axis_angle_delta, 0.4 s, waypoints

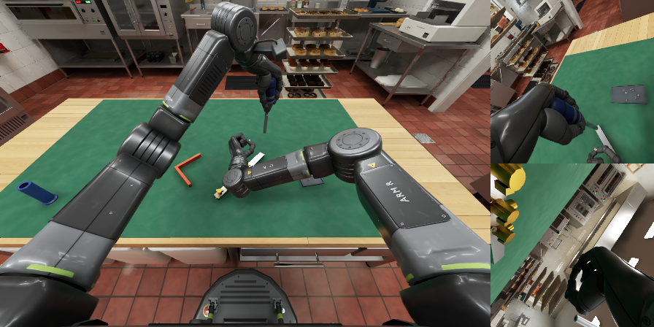R 595 -21 162, 77 -64 -3, 64 77 0, 0, tips 18 41 106, 19 53 107, 6 45 66, -10 42 59, -22 41 53. L 584 -71 330, 1 -4 -100, -71 71 -4, 21, tips 21 -29 124, 24 -66 125, 4 -64 124, -10 -44 56, -21 -42 51. Base. Head 0 46. Camera 106 0 591, 65 0 -76, 0 -100 0

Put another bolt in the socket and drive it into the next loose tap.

right position: 0.1 -0.1 0.0; rotation: 0.98 0.17 -0.14 0.1; thumb: 0.0 0.2 -0.1; index: 0.0 -0.2 -0.1; middle: 0.0 0.0 0.0; ring: 0.0 0.0 0.0; little: 0.1 0.0 -0.1
left position: -0.2 -0.2 0.0; rotation: -0.33 0.93 -0.17 0.1; gripper: 0.6; thumb: -0.1 -3.2 -1.3; index: -0.2 1.4 -0.4; middle: 0.1 1.6 -0.8; ring: 0.0 0.0 0.0; little: 0.0 0.0 0.0
base: 0.0 0.0 0.0
